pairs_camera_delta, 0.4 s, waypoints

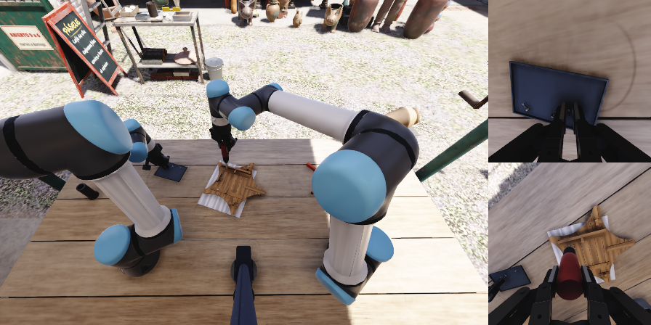R -88 -75 848, 0 60 80, 83 45 -34, 34. L -424 17 1005, 19 60 78, -97 0 23, 10. Camera 855, 0 -59 -81

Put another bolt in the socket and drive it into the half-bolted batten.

R: position x=+0 y=+4 z=+5 rotation rx=+1.0 ry=+0.1 rz=+0.1 grip=-34 | L: position x=+6 y=-9 z=+7 rotation rx=+1.1 ry=-6.6 rz=+4.7 grip=+1
